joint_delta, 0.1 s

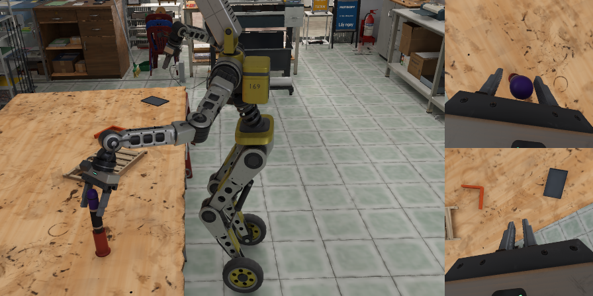R joints 84 71 -61 126 -100 97 -124, 417 -290 1048, 42 -3 -91, -8 -100 0, 16. L joints 27 78 -9 52 57 -71 27, 371 781 937, 24 43 -87, 87 -49 0, 66. Torso joints 383. Base. Camera -162 1717 1664, 13 -87 -47, -99 -13 -2

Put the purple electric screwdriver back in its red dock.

L453529521535529493522500
